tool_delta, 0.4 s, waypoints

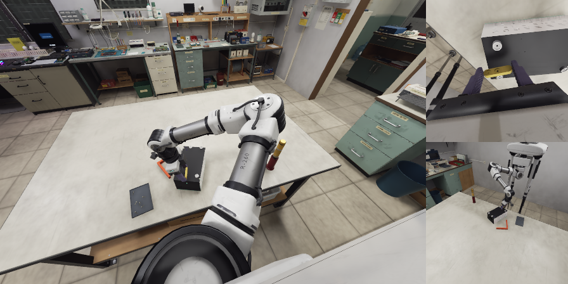R -134 588 361, 26 97 1, -5 1 100, 61. Base. Head -17 47. Camera 721, 0 73 69, 100 0 0

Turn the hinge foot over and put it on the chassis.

R499558484504551490494 E501500
